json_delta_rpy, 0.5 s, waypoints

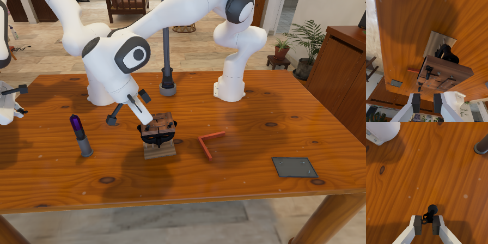R 378 -596 150, -26 38 -89, 92 36 -12, 15. L 512 -84 210, -8 41 -91, -90 -42 -11, 20. Camera 1118 3 669, -78 6 -63, 7 100 1

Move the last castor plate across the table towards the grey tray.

{"right": {"position": {"x": 93.6, "y": 150.8, "z": 54.2}, "rotation": {"roll": 16.3, "pitch": 6.3, "yaw": 5.7}, "grip": 0.15}, "left": {"position": {"x": -5.7, "y": -10.1, "z": 34.2}, "rotation": {"roll": -16.1, "pitch": -11.0, "yaw": 27.9}}}
